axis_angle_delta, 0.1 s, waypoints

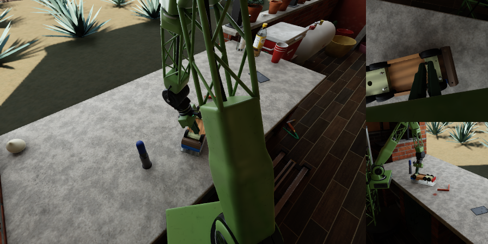R 499 43 106, -24 -40 -89, -87 48 2, 6. Base. Head -8 48. Camera 18 184 739, 66 -9 -74, -14 -99 0

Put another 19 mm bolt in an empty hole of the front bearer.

position: 0.0 -0.1 -0.2; rotation: -0.13 -0.98 -0.14 0.3; gripper: 0.0
base: 0.0 0.0 0.0
head: 1.0 0.1
